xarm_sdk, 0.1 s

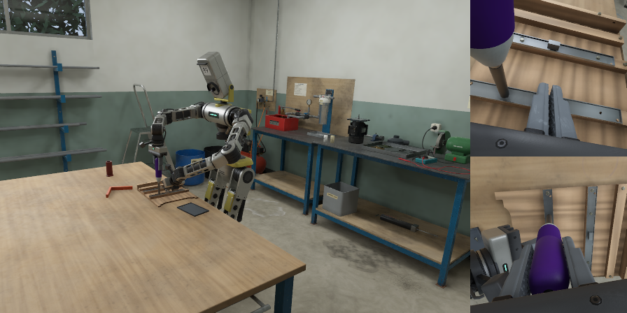R 498 52 185, 1 0 -100, 17 -98 0, 33. L 445 54 51, 0 -79 -62, -100 -1 0, 3. Base. Camera 1187 1719 708, -57 -78 -25, -81 58 3
right.set_servo_cartesian([498.4, 52.0, 184.9, 179.8, -0.6, 10.1])
right.set_gripper_position(256)
left.set_servo_cartesian([445.4, 53.9, 51.1, 179.6, -51.9, -89.4])
left.set_gripper_position(25)
base.move(0.0, 0.0, 0.0)

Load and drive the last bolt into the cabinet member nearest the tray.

right.set_servo_cartesian([499.3, 51.6, 177.4, 179.8, -0.8, 10.1])
right.set_gripper_position(183)
left.set_servo_cartesian([446.7, 54.4, 48.6, 179.5, -51.9, -89.3])
left.set_gripper_position(51)
base.move(0.1, 0.0, 0.0)
